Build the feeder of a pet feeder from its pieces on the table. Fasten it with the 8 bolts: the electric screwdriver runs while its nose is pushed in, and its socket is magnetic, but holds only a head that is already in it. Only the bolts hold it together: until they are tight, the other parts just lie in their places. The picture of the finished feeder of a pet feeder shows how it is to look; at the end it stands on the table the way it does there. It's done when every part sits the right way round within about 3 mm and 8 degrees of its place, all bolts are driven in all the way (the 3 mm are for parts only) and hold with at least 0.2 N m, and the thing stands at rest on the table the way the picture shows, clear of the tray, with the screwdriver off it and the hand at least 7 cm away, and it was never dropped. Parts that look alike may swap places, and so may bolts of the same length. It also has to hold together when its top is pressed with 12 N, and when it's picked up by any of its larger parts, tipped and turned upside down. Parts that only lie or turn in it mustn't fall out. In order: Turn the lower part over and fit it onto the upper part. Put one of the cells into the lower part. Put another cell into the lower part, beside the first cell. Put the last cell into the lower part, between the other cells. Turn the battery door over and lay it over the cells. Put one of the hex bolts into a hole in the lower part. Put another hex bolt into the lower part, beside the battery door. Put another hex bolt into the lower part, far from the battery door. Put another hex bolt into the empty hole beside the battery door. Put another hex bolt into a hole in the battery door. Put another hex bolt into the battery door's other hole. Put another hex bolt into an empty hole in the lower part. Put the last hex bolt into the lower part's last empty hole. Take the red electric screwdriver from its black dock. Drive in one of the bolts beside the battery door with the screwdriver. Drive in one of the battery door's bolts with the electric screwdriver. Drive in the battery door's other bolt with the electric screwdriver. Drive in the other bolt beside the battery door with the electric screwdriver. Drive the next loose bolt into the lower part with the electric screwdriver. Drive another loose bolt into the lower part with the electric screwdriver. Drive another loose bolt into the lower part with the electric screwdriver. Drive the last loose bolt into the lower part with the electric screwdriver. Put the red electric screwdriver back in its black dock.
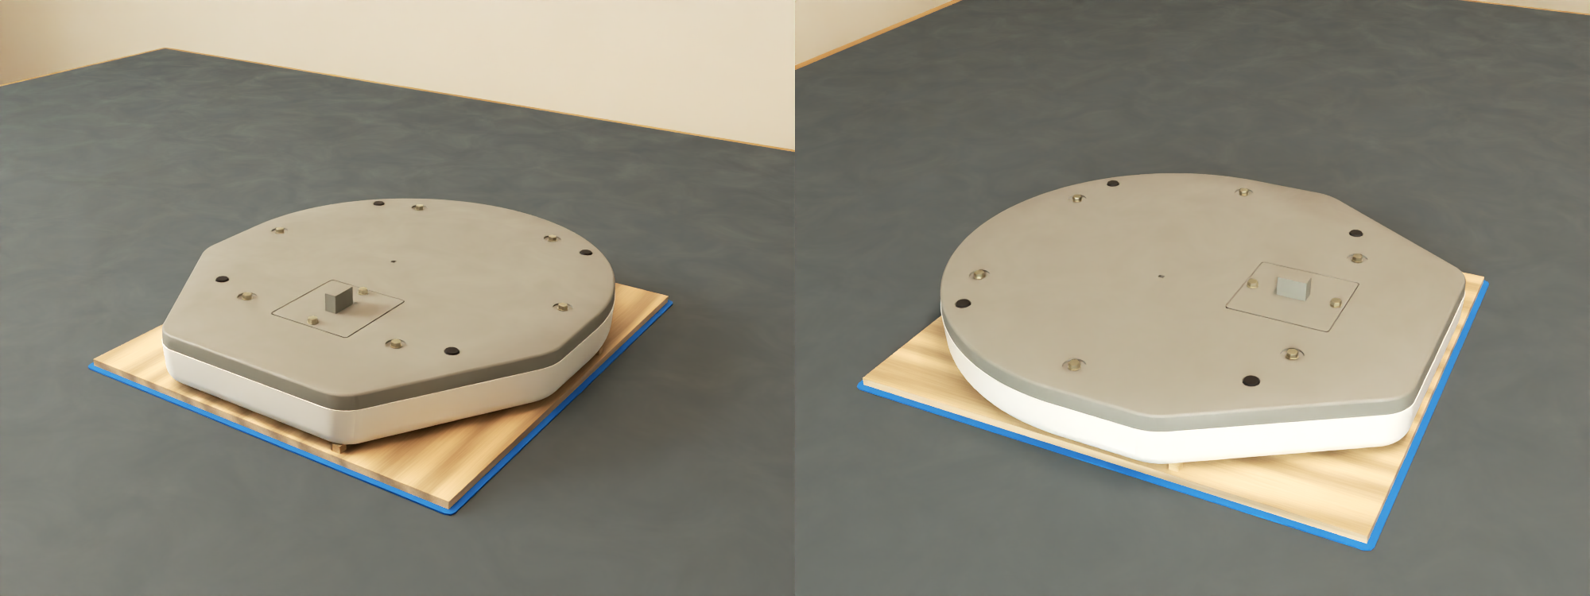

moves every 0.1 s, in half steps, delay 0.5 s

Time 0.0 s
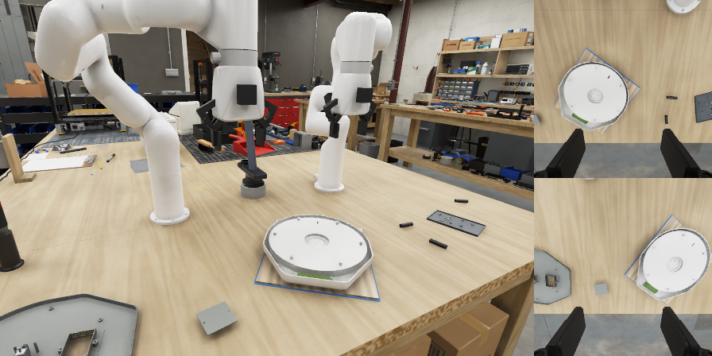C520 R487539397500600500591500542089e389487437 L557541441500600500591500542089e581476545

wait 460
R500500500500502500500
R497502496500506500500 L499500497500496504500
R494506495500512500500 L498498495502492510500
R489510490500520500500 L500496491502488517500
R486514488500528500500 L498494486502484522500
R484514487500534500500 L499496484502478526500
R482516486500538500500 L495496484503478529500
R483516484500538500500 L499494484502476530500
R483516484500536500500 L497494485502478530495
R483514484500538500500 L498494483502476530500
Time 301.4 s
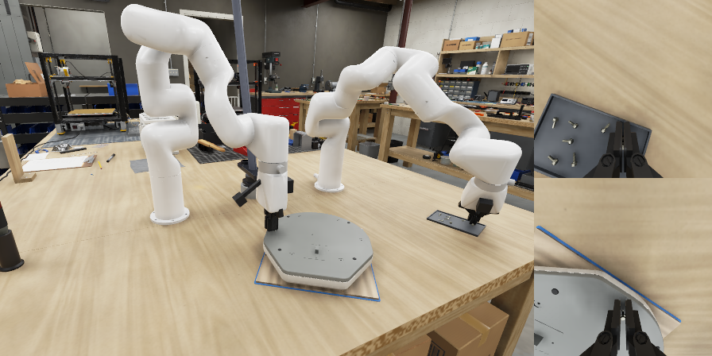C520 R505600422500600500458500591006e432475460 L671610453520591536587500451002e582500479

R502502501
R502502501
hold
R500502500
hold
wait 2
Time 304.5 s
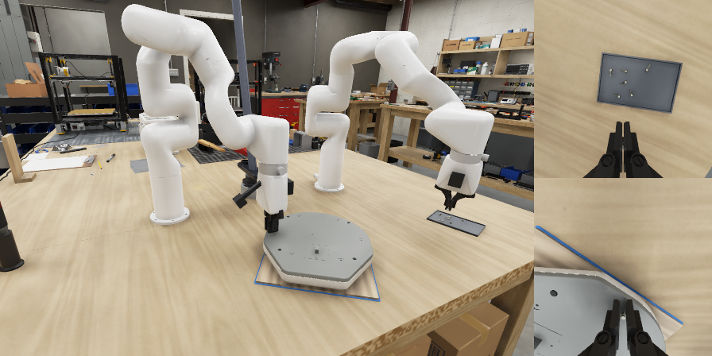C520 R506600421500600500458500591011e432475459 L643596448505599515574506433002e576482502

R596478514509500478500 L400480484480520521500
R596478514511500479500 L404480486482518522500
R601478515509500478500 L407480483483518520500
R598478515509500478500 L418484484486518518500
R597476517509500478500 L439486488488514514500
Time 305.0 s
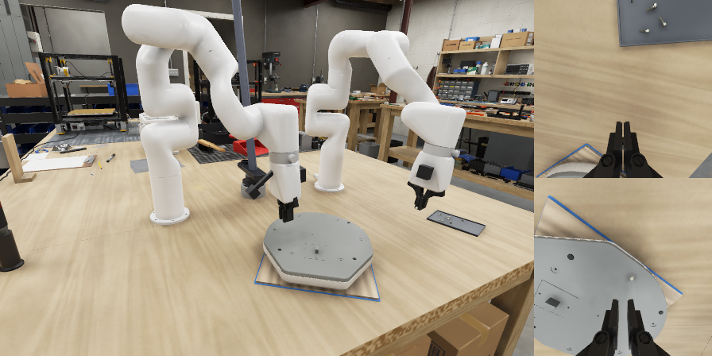C520 R518592423509599504458500591011e432475460 L617593443488599498559505420002e577476519

R598476515509500478500 L458490494493508510500
R597476517509500478500 L480496499495502504500
R595476514509500478500
R589478511509500478500
R586486513508500480500
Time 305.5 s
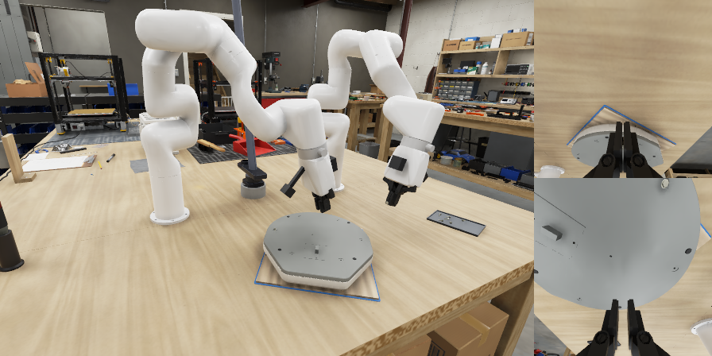C520 R544586427528595513458500591011e441478453 L593588439471595487544501410002e578475530

R568498513506500485500
R552506514503500490500
R531512510503500495500
R517514507
R506510501
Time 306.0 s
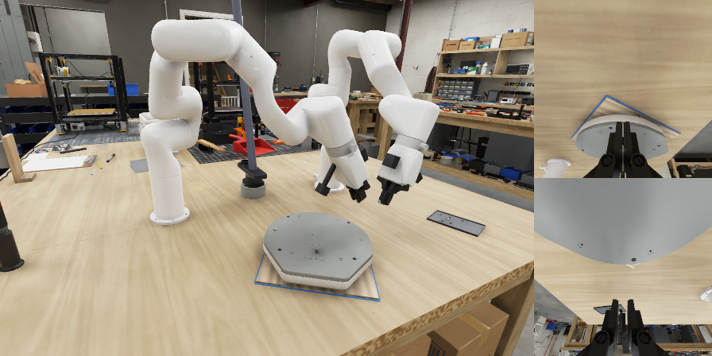C520 R568580431545587521457500590011e451483447 L589588439468593485542500409002e579475532

R502504501
hold
hold
hold
hold
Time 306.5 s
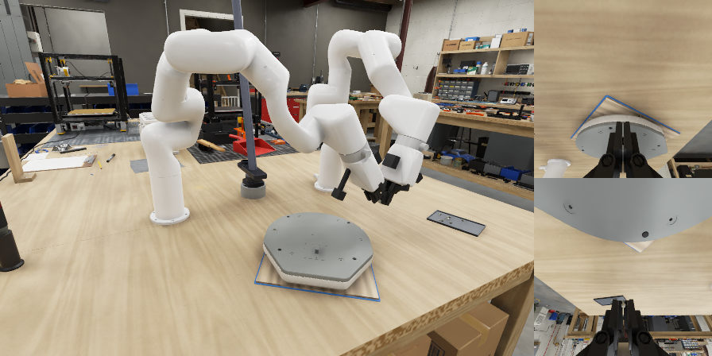C520 R578582433550583524457500590011e458488443 L589588439468593485543500410002e579475532

hold
hold
hold
hold
hold
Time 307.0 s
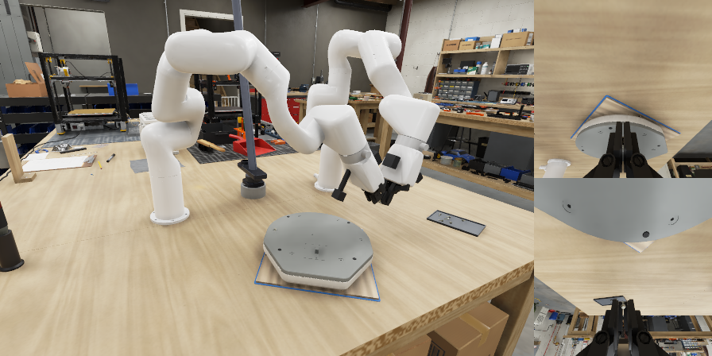C520 R578583433550583524457500590011e459488443 L589588439468593485543500410002e579475532

hold
hold
hold
hold
hold
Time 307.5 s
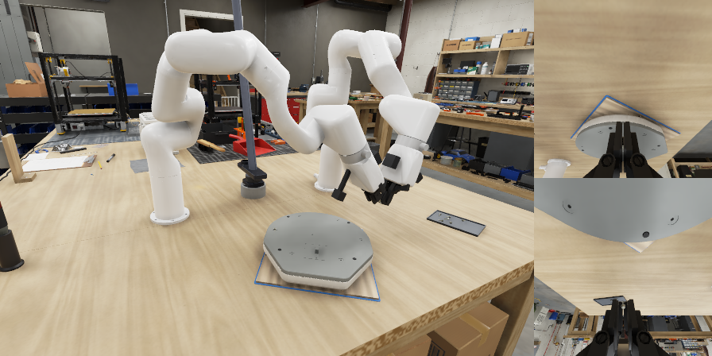C520 R578583433550583524457500590011e459488443 L589588439468593485543500410002e579475532

hold
hold
hold
hold
hold
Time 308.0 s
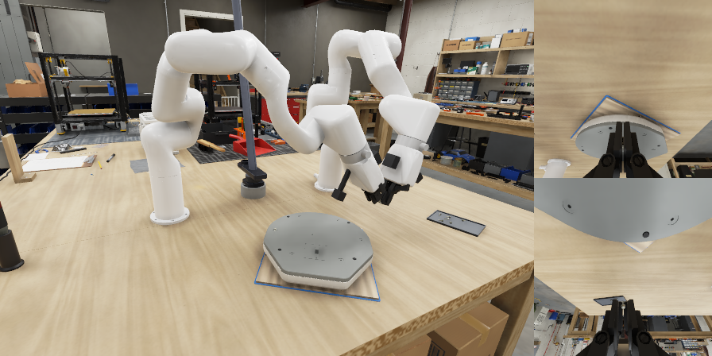C520 R578583433550583524457500590011e459488443 L589588439468593485543500410002e579475532

hold
hold
hold
hold
hold
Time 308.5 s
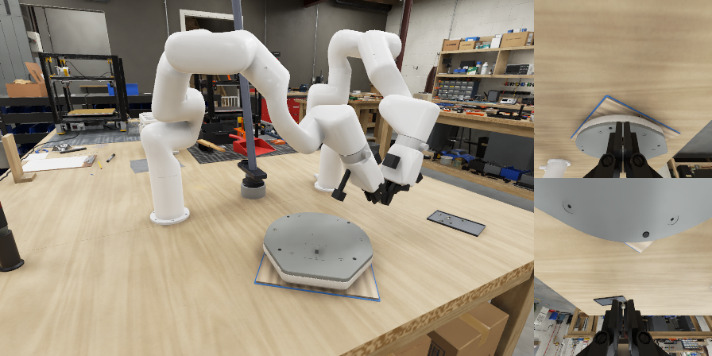C520 R578583433550583524457500590011e459488443 L589588439468593485543500410002e579475532

hold
hold
hold
hold
hold
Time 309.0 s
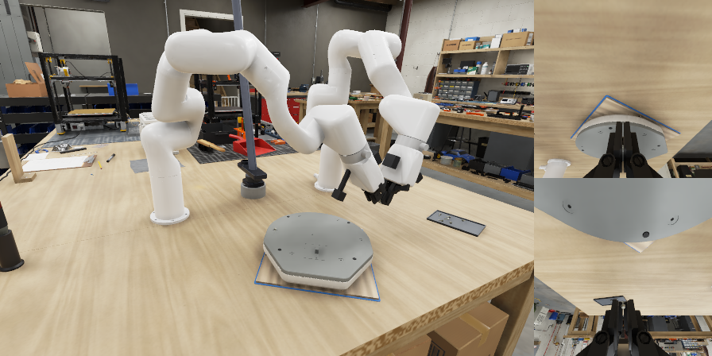C520 R578583433550583524457500590011e459488443 L589588439468593485543500410002e579475532

hold
R504504502
R505508503
R506510505
R507508504
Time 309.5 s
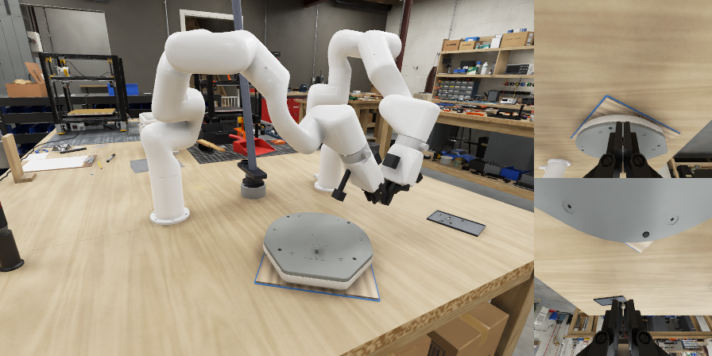C520 R578583433550583524457500590011e459488443 L589588439468593485543500410002e579475532

R507510504
R506510501
R506510501
R505508503
R504508502
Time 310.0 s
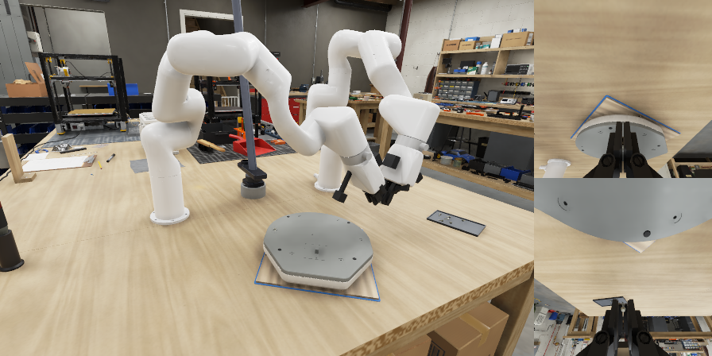C520 R579584434550583524457500590011e460489442 L589588439468593485543500410002e579475532

R504506502
R505506503
R504508505
R500500500 L500500500
hold
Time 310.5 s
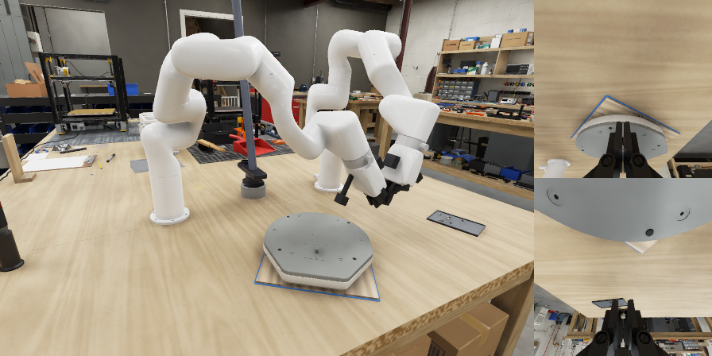C520 R581587435550583524457500590011e462490442 L589588439468593485543500410002e579475532

hold
hold
hold
hold
hold
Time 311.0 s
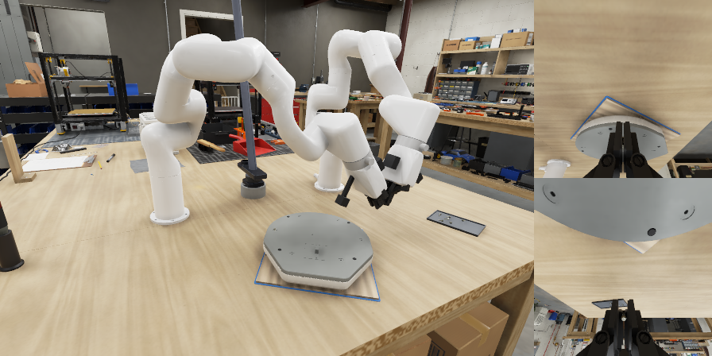C520 R582587435550583524457500590011e463491441 L590588439468593485543500410002e579475532

hold
hold
hold
hold
hold
